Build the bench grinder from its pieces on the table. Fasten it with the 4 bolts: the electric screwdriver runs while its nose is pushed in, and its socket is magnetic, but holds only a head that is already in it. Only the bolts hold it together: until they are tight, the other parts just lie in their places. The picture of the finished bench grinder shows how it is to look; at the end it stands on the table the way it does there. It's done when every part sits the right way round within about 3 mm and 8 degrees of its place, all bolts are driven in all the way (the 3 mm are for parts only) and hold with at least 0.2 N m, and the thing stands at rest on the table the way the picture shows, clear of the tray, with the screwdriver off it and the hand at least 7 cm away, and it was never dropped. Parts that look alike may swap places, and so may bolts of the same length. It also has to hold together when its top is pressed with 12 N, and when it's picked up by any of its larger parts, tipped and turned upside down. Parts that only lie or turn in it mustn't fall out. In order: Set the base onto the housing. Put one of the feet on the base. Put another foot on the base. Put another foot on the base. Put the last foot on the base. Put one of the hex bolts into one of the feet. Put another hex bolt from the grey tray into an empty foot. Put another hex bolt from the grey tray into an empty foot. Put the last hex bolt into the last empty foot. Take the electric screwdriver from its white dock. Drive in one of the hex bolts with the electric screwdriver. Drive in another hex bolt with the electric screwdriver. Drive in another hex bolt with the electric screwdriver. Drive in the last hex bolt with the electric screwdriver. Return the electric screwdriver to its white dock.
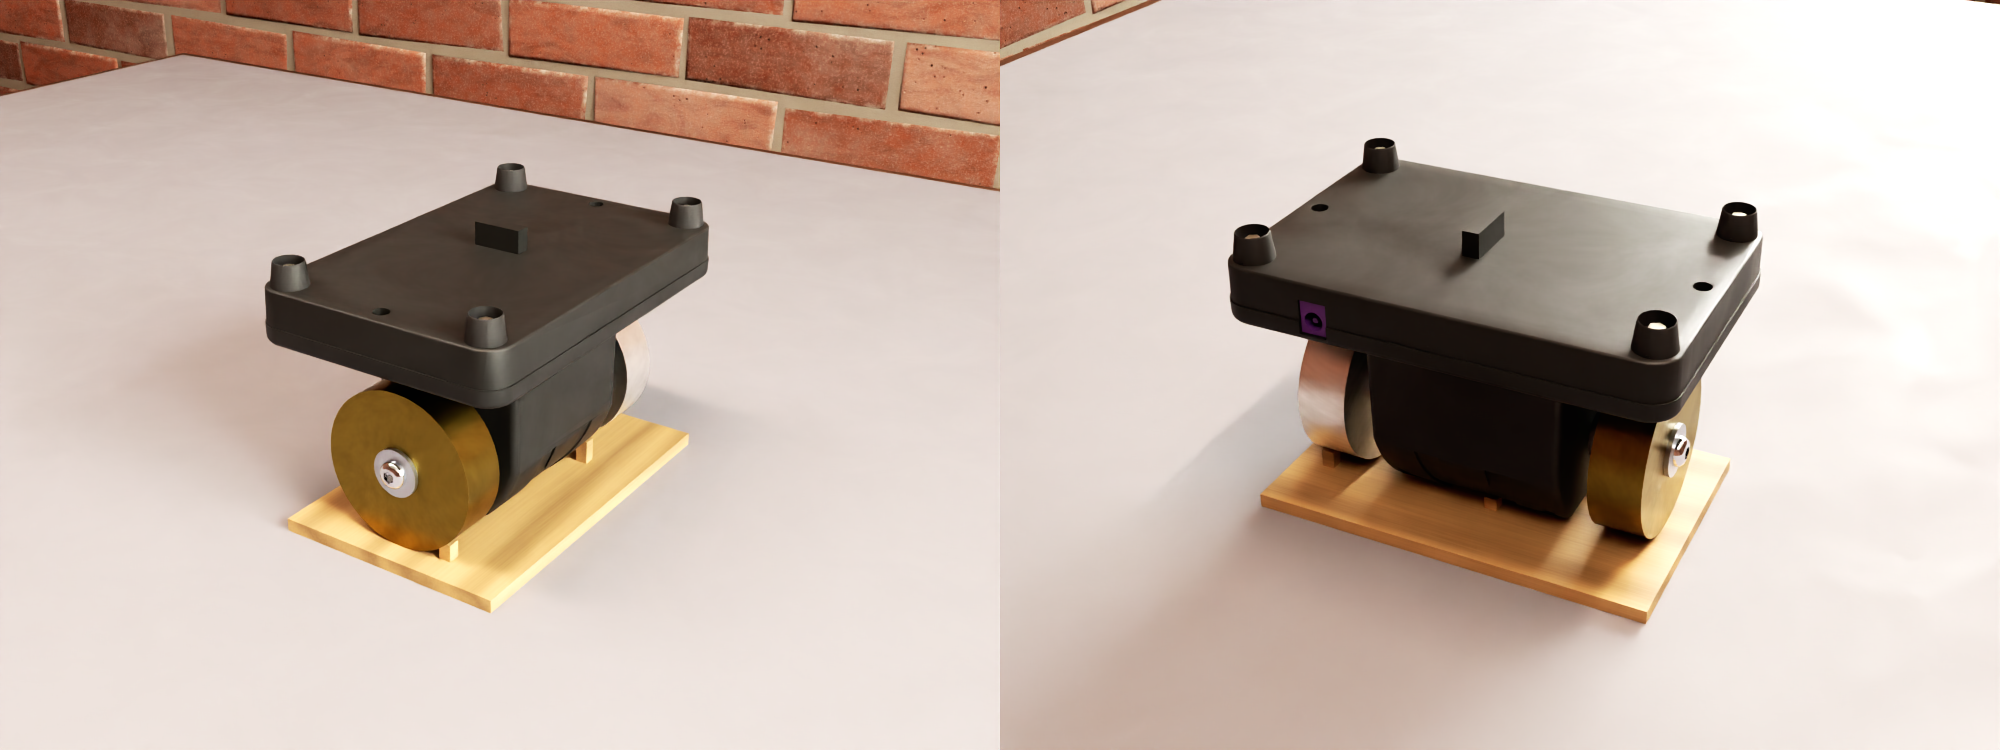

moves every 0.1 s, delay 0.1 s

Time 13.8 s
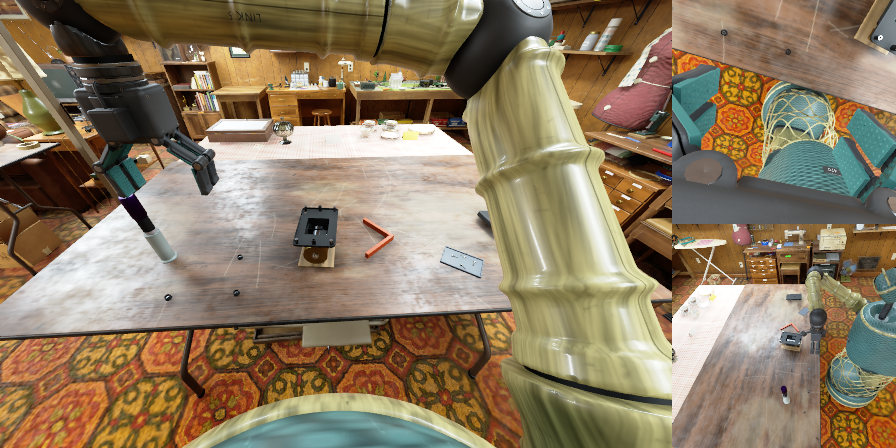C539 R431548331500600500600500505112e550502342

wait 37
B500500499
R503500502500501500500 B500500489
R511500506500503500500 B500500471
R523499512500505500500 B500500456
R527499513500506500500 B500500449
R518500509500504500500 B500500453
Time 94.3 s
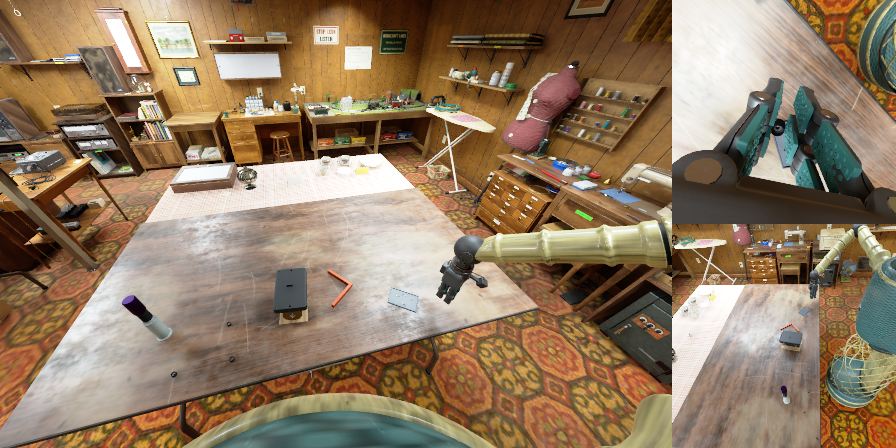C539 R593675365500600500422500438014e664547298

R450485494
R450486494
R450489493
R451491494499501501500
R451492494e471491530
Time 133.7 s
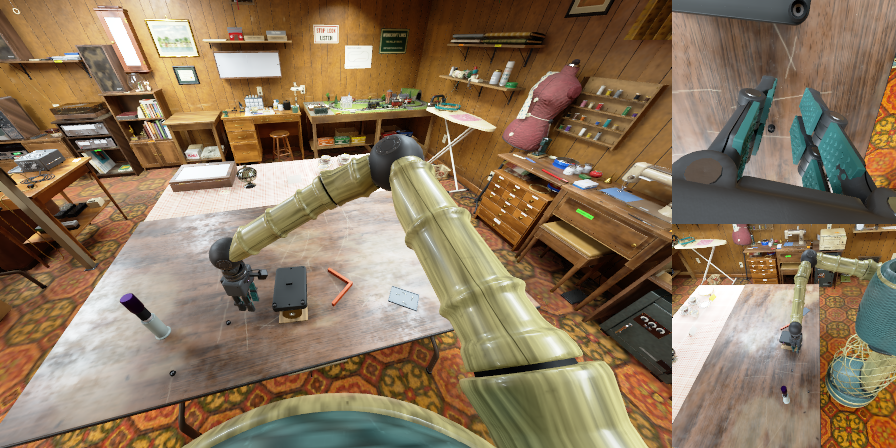C539 R421671353500600499492499400026e523555361

R460534500
R467536500
R476534501
R486528501
R495519501
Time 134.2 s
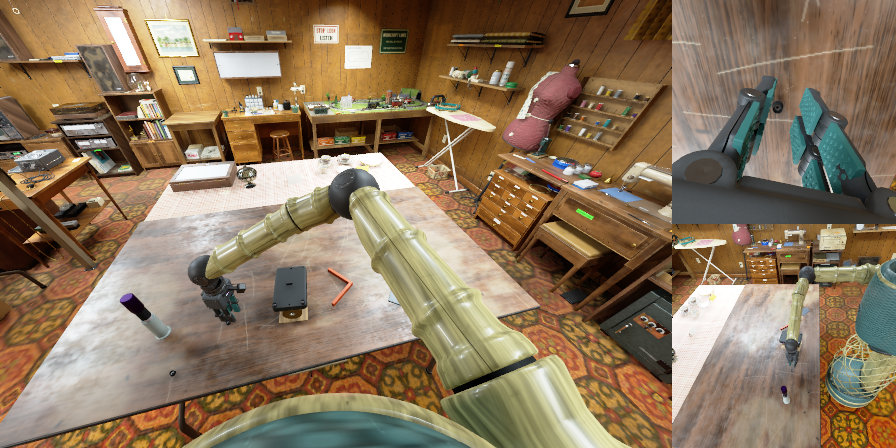C539 R404689353500600499492499400026e507571357

R500511500
hold
hold
R500500500
hold
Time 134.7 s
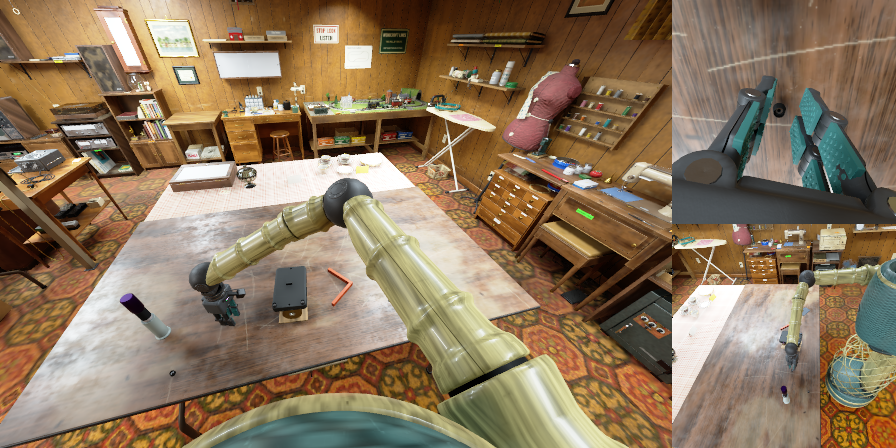C539 R403693353500600500492500400026e506573357

hold
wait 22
R500503500
R501510500500500499500
R502515500
R501515499
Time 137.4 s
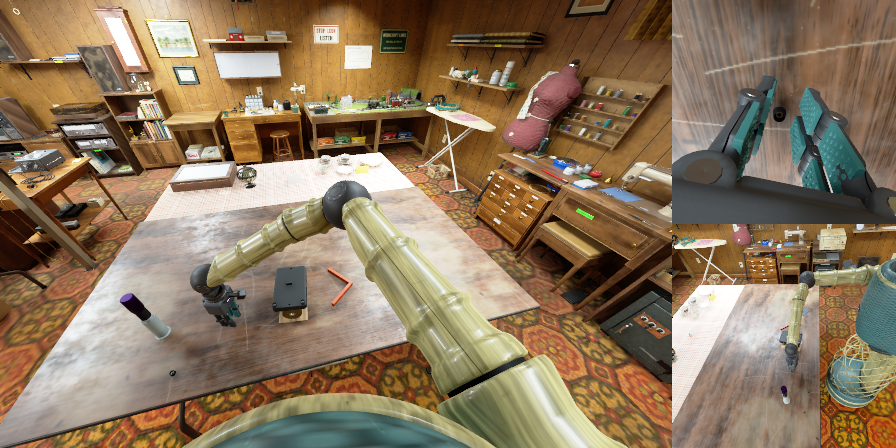C539 R403695353501600500492500400026e506574357

R501512500
R501507500
R500504500500500500482
hold
R500500500
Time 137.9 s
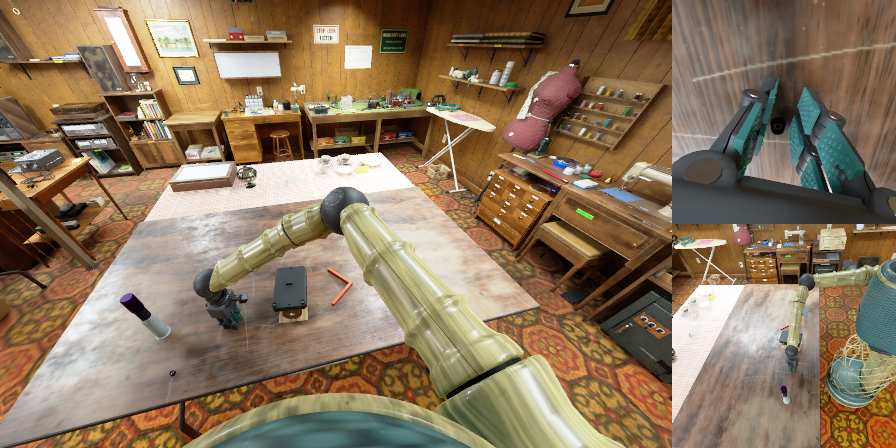C539 R404700353501600500492500400015e505578357

hold
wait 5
Re504505502
hold
hold
hold
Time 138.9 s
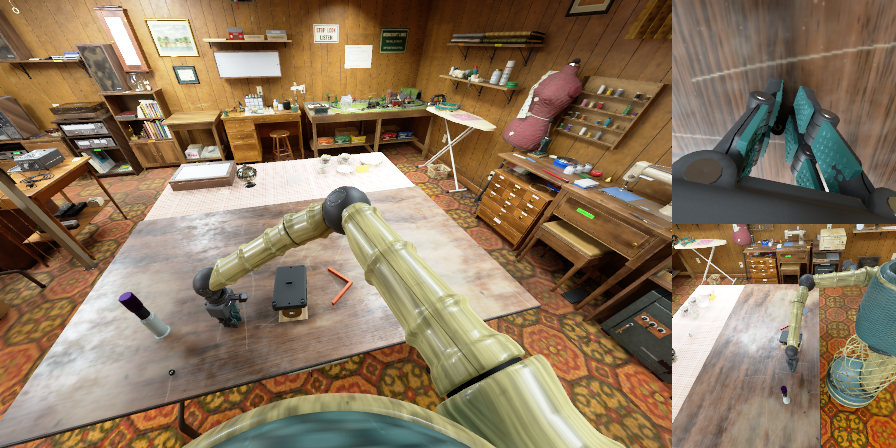C539 R404699353500600500492500400015e506578357

hold
hold
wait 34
R500499500
R500493500
R500485500
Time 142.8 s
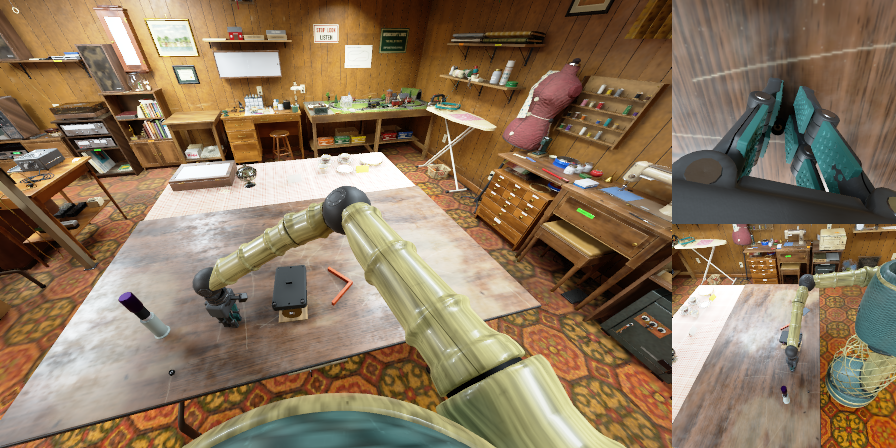C539 R404698353501600500492500400015e506577357

R501474501
R503464504
R510457509
R516455515
R523457521500500500500
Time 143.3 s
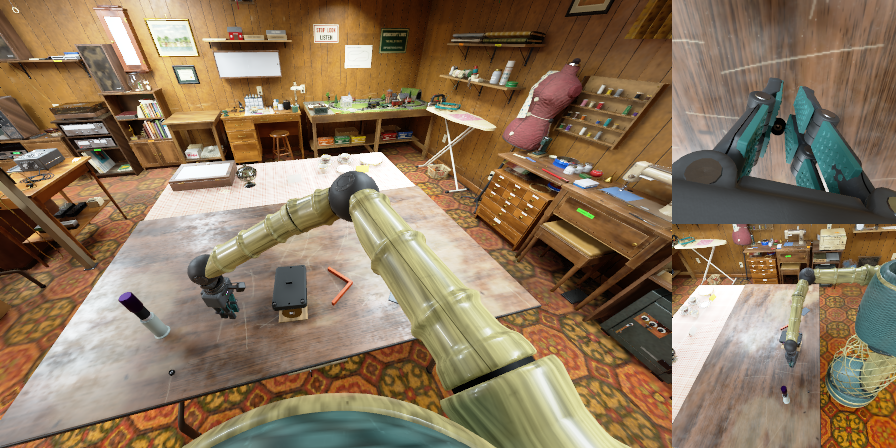C539 R406683355500600500492500400015e511567359

R529461526
R533467530
R535473532
R537479533
R538484534
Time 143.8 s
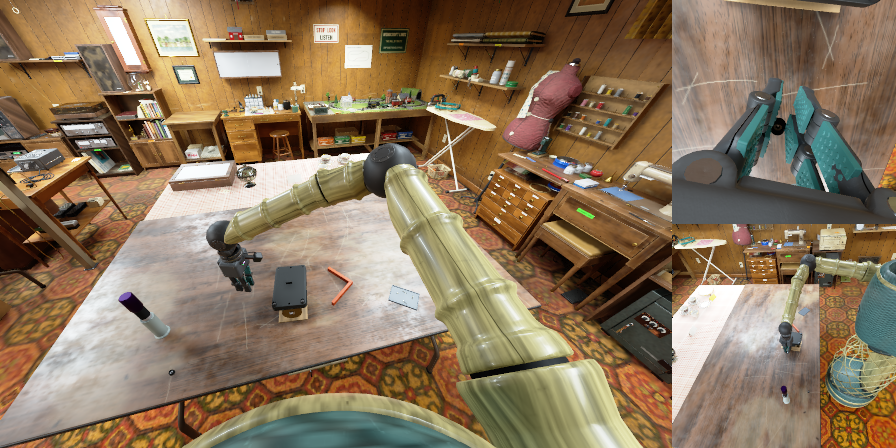C539 R423662371500600500492500400015e535553363

R538488535
R537491534500500500500
R534496531
R529501526
R519505518
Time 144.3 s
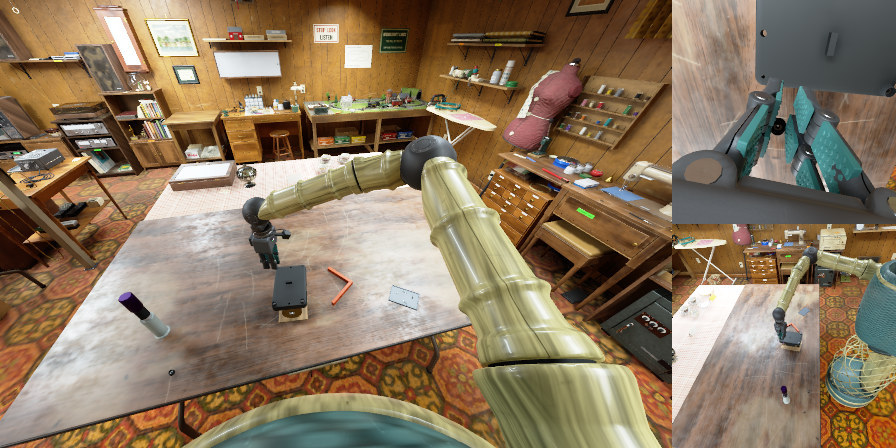C539 R443657389500600500492500400015e552552364

R510506509
R504504503
hold
hold
hold
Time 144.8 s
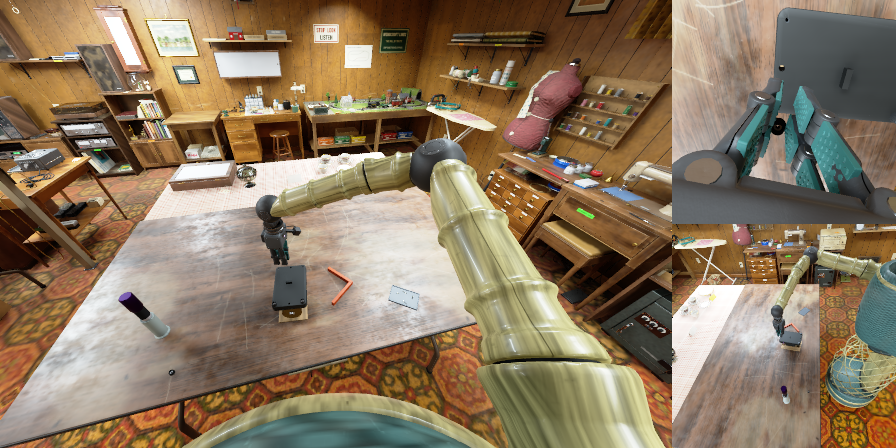C539 R448659393500600500492500400015e554553364

hold
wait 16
R499503500
R499505500
R500506500
R501505500
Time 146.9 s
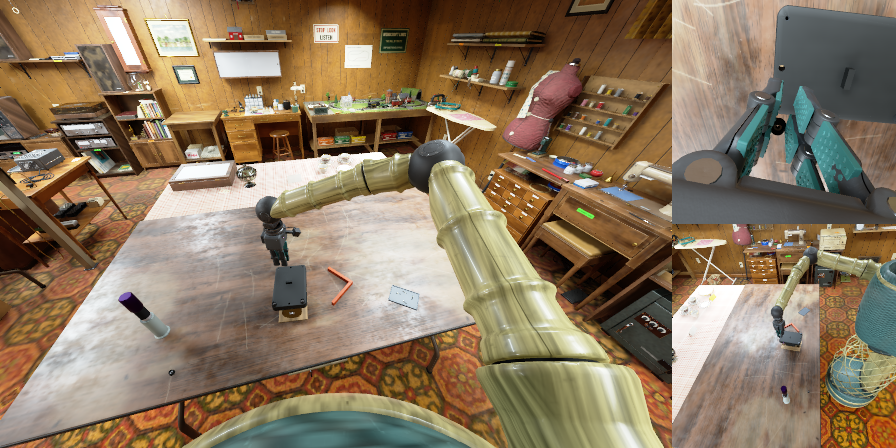C539 R447661393500600500492500400015e554554364

R500505500
R500505500
R500505500
R500505500
R500505499
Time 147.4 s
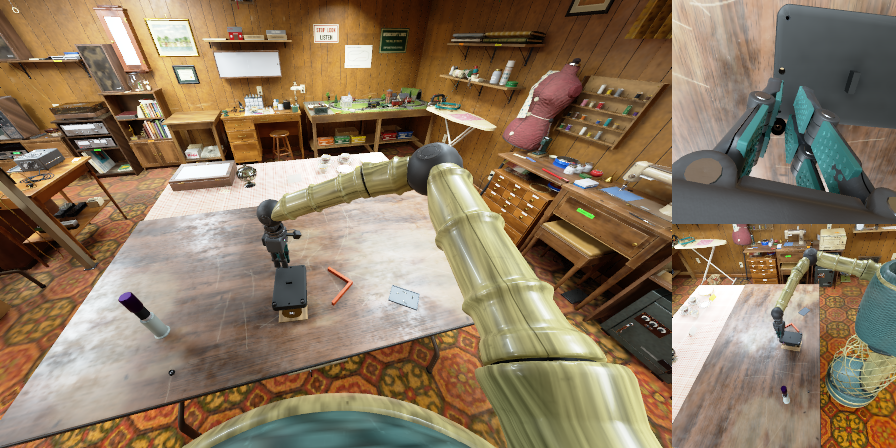C539 R447664393500600500492500400015e553556365

R500505499
R500505500
R500505500
R500505500
R499505499
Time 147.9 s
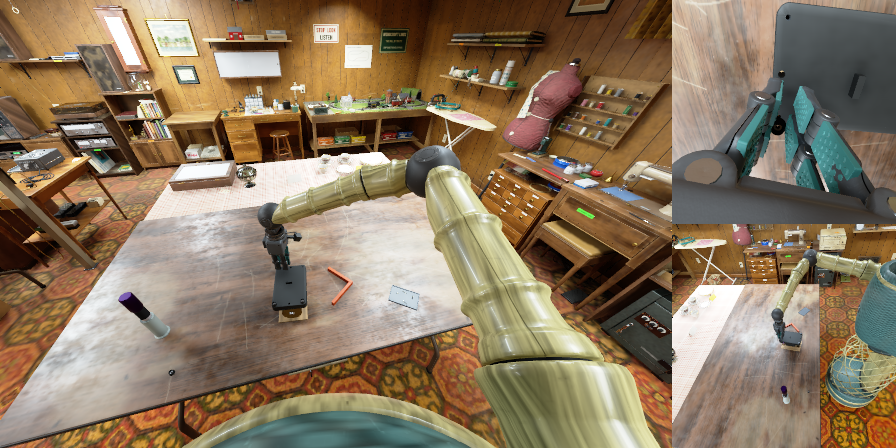C539 R448667393500600500492500400015e553558365

R499505499
R500505500
R500505500
R500505500
R500503500
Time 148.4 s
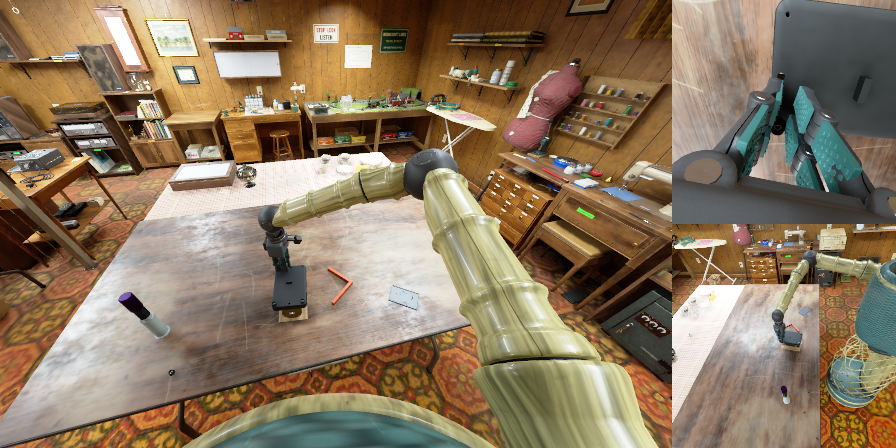C539 R447670393500600500492500400015e552559365

R500502500
R500502500
R500502500
R500500500
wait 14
R500500500500500500508
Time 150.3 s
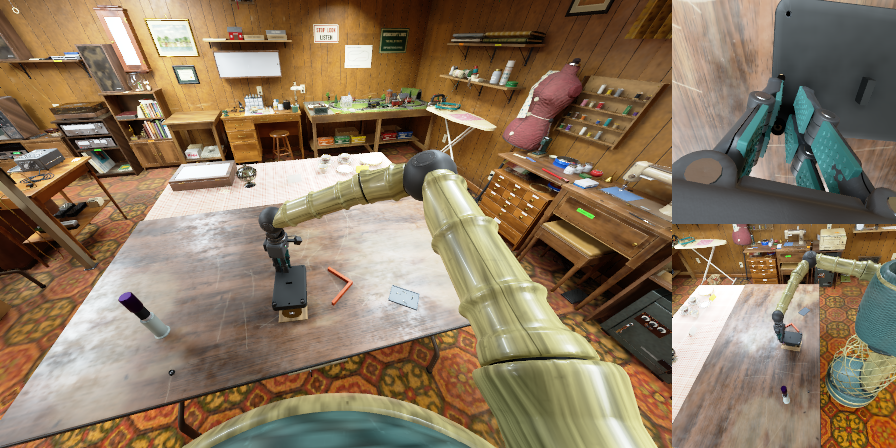C539 R447670393500600500492500400015e552560365

hold
R500500500500500500514
hold
R500500499500500500488
hold
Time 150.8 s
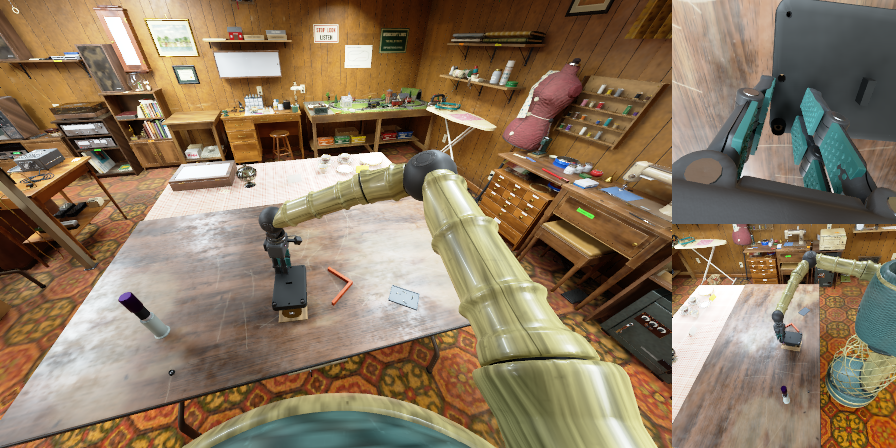C539 R447670393500600500492500400028e552560365

hold
hold
R500500500500500500507
hold
hold
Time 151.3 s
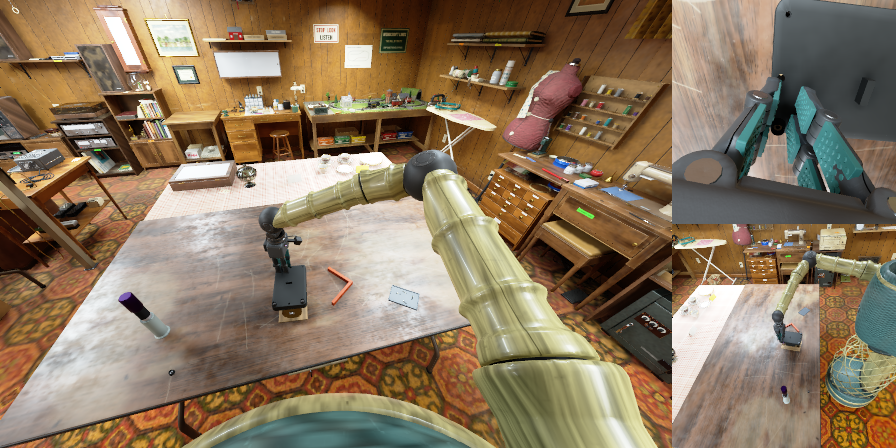C539 R447670393500600500492500400025e552560365

hold
hold
hold
hold
hold
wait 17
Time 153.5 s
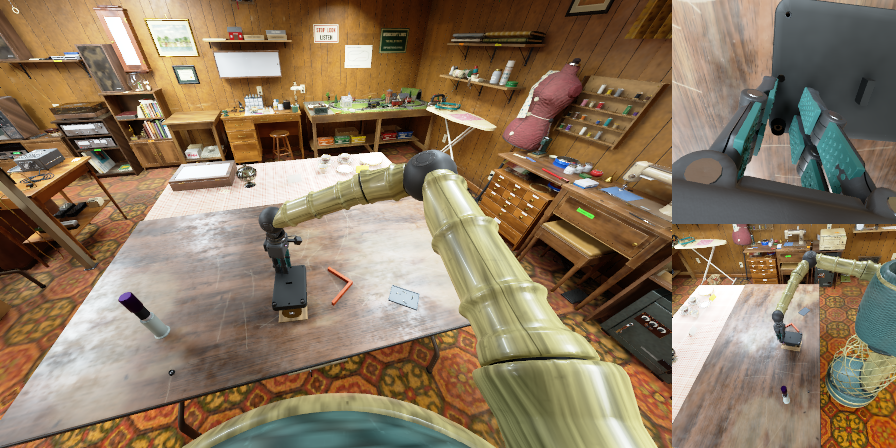C539 R447670393500600500492500400024e552560365

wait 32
R499498500
R499494500
R498487498
R494479492
R486477484500499500505
R475483474500498500500
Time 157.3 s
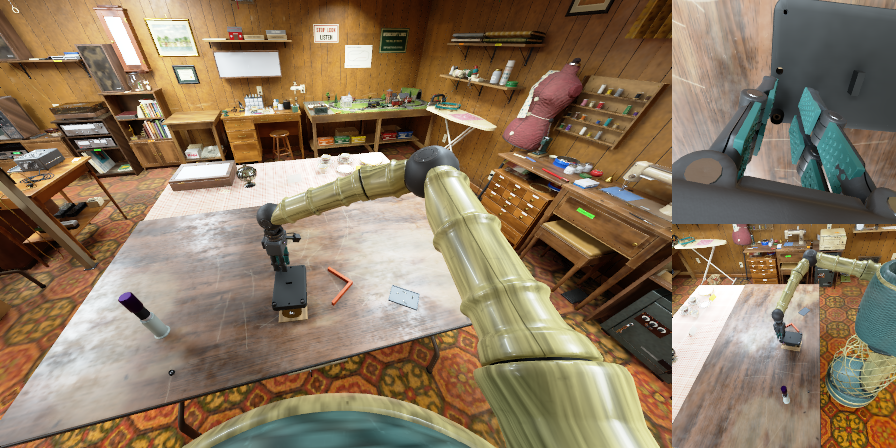C539 R446665391500600500492500400024e552556364

R468491466500497500496
R465497462500495500500
R464501462500494500500
R465504462500494500500
R466506462499494500500
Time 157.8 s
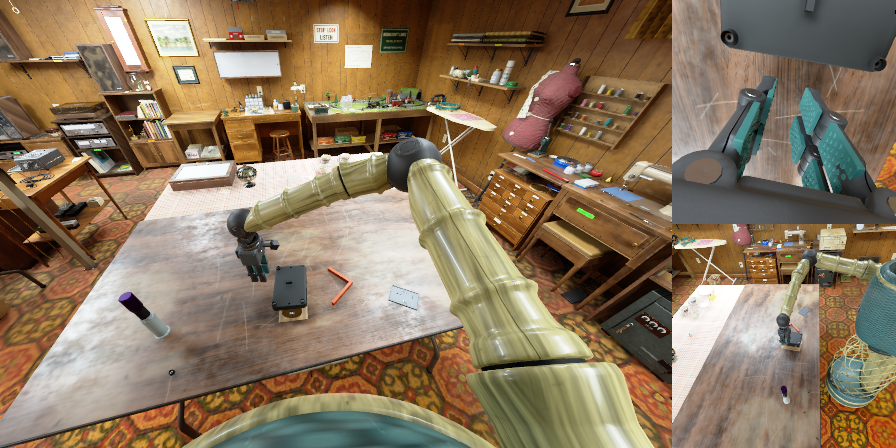C539 R428661372500600501500501400026e535553363

R466507462499493500500
R466508463500493500500
R465510463500494500500
R465512463500494500500
R465512463500493500500
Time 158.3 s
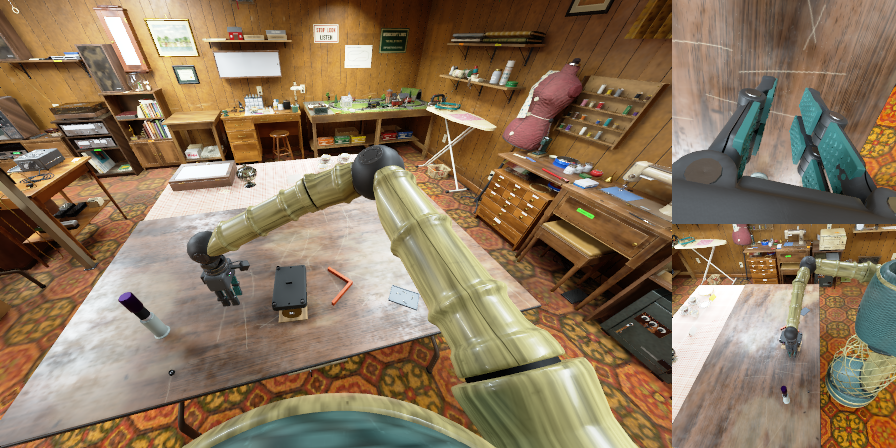C539 R411665353500600500511500401026e519556360

R465513464500493501500
R466515465500494501500
R468516465500494500500
R468518464500494500500e469529488
R468520464500494501500e474542490
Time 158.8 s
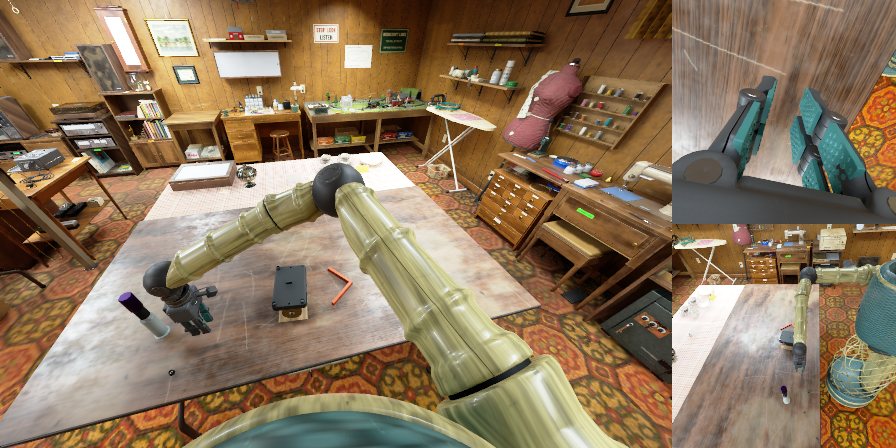C539 R390673332501600500525500403026e495567352

R469523466500494501500e478555490
R473522471500496501500e483560490
R480523476500497500500e490561490
R485520484e497562488
R491519489e500551488
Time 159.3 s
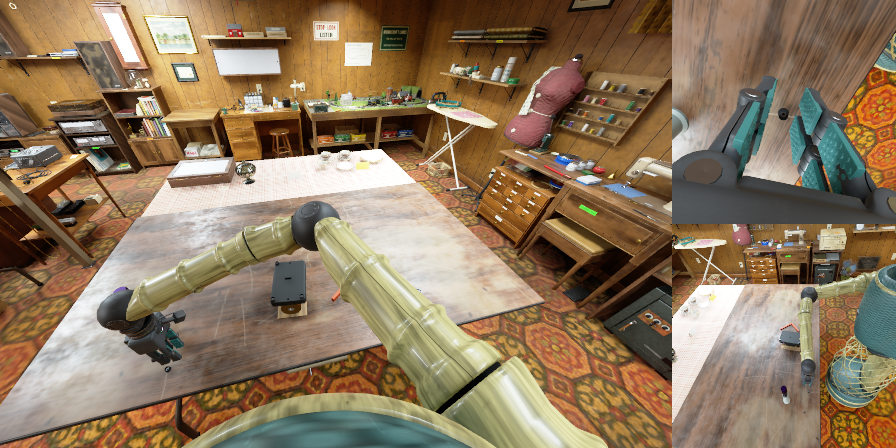C539 R376681316501600499533499405026e488594347

R496519493e501535491
R498511498
hold
hold
hold
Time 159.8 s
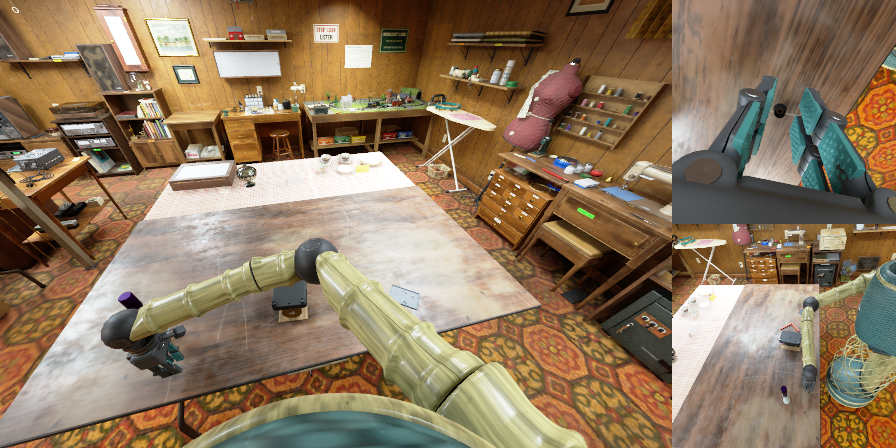C539 R374691314500600500533499405026e487607344

hold
hold
hold
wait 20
R501502500
R502508500
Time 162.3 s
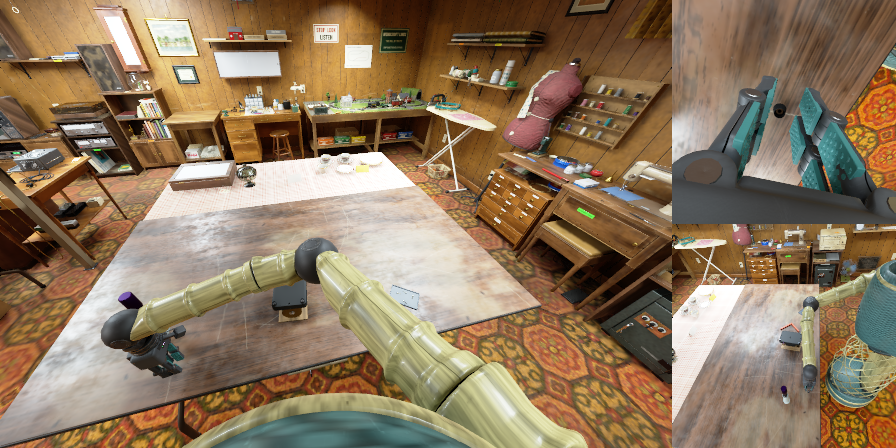C539 R374691314500600500533500405026e488607344

R502514500
R501516500
R501514500
R501509500
R500505500501500501482
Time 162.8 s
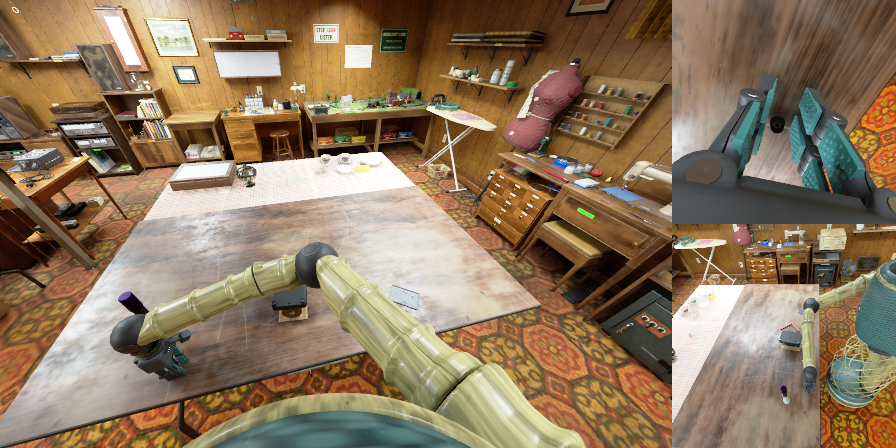C539 R375698314500600500533499405026e488611343

R500502500
hold
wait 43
R500498500
R500493500
R501484501
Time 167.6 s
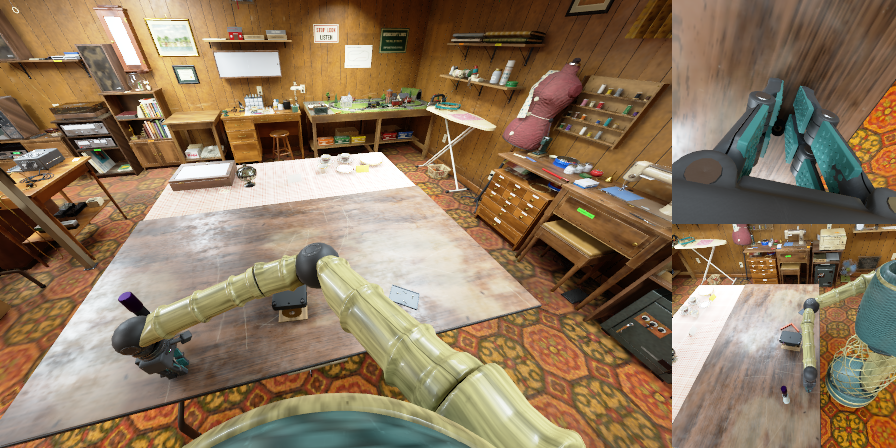C539 R375698314499600500533501405014e488610344

R504472503
R510465509499503499500
R519462517499507499500
R526463523500510500500e531483520
R531467527500513500500
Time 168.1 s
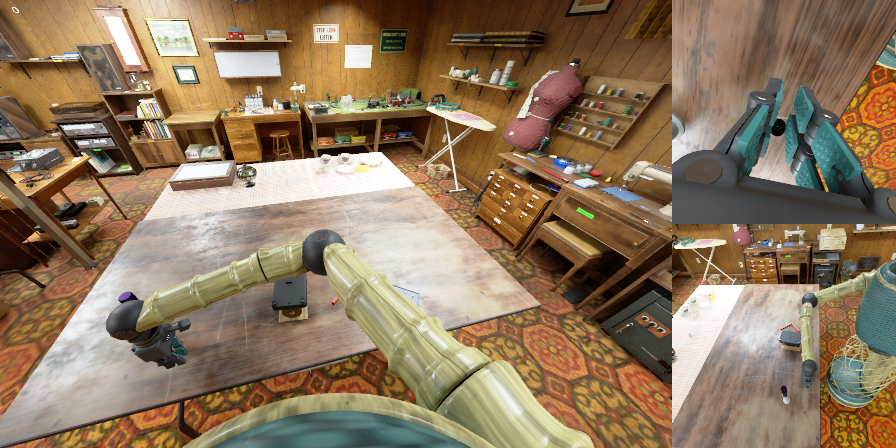C539 R381681319499600500526500403014e497601351

R535472530499515499500
R537477532499517499500
R539482532499518499500
R541485533500518499500
R541486533500517499500e545494513
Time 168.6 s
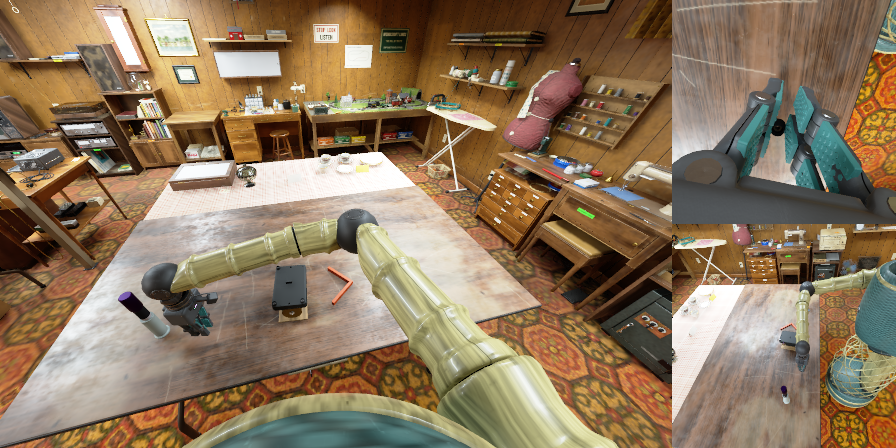C539 R400668336499600500496500400014e520593361

R541487534500518499500
R540489533499518500500
R539490534500517500500
R540491533500517499500
R541492532499517499500e542497503
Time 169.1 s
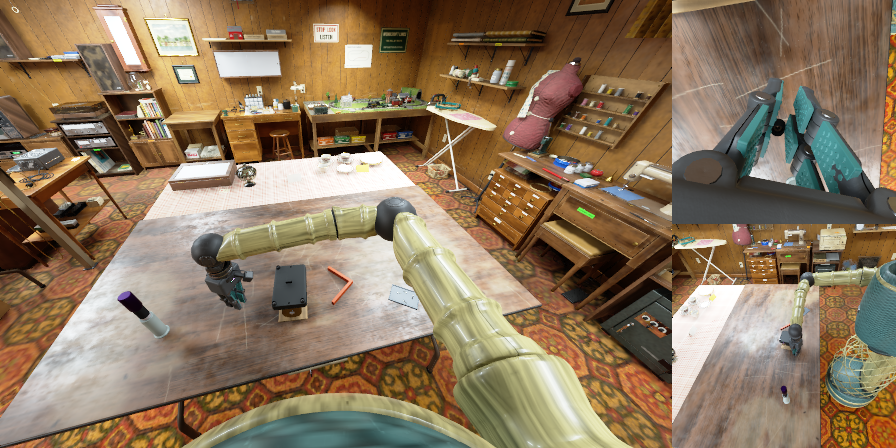C539 R422661354499600500464500407014e544589366

R541492532500518500500
R541494532500518500500
R541496532500517499500
R540497533500517499500e537499497
R538498534500516500500
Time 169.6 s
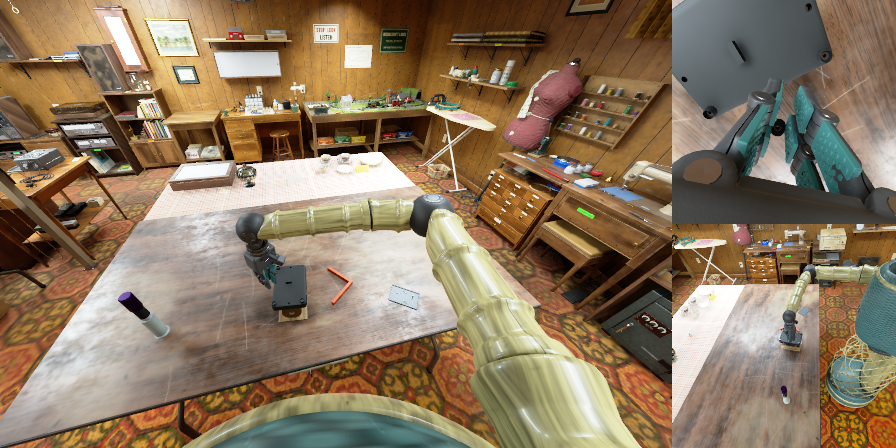C539 R445658372500600500435499424014e567589365

R539499534500513500500
R539501532500510500500
R534501529500507500500e527501495
R526502523500504499500
R517503514
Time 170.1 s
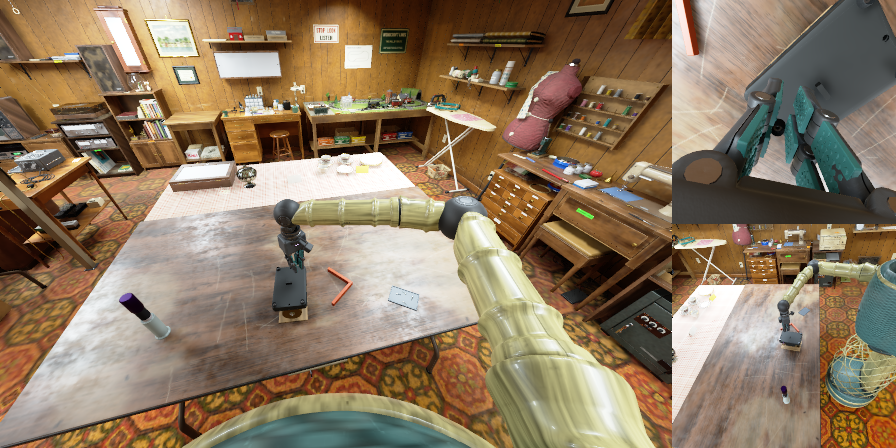C539 R465659389499600499421499439014e583589363

R509503506
hold
hold
hold
hold
hold
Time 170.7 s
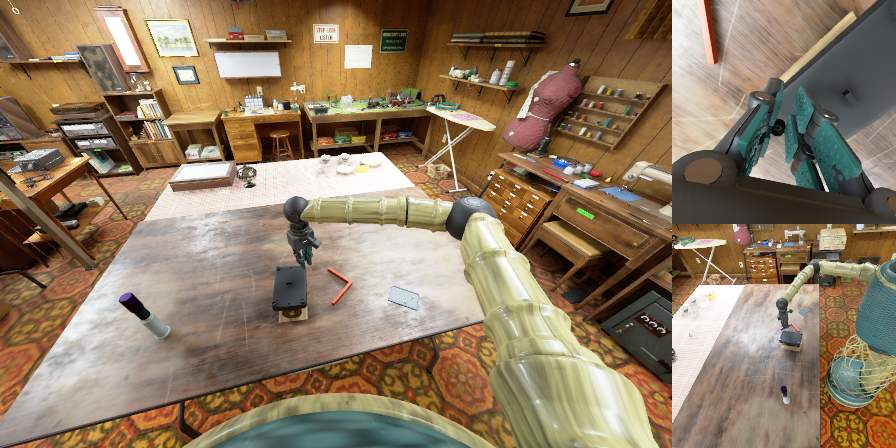C539 R469660392500600499421499439014e585589362

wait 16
R500500500
R500503500
R501505500
R501505500
R500505500
R500505500
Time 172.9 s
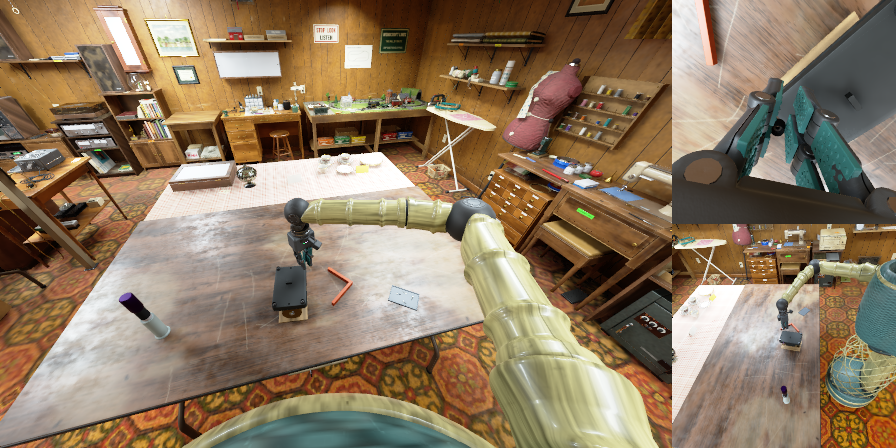C539 R469662392500600499421499439014e585590362

R500505499
R501505499
R501505500
R500505500
R499505500
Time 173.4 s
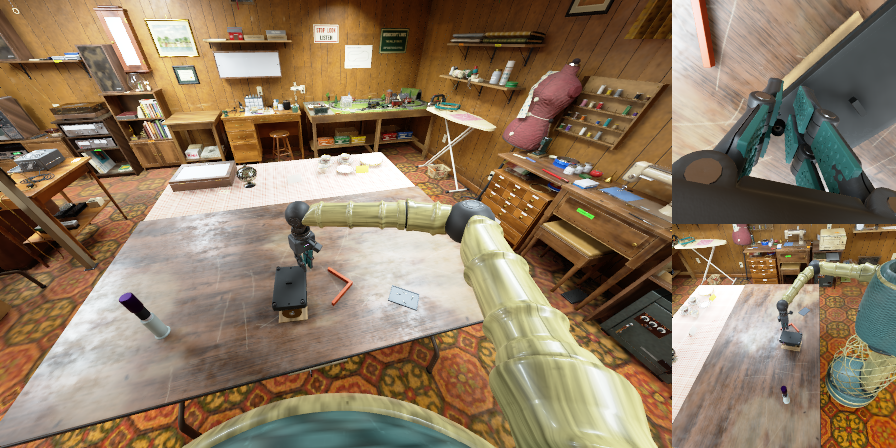C539 R469665392500600499421499439014e585591362

R500505500
R500505500
R500505500
R500504500
R500504500
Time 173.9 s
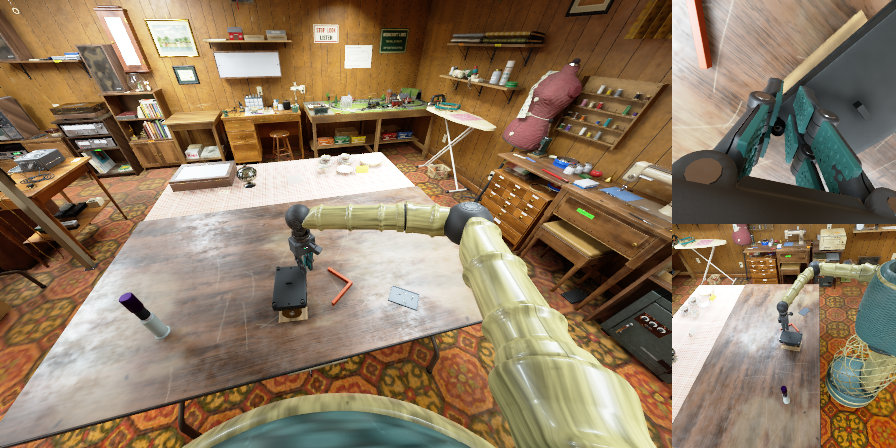C539 R469668392500600499421499439014e585593362

R500505500
R500505500
R499504500
R499503499
R500502499
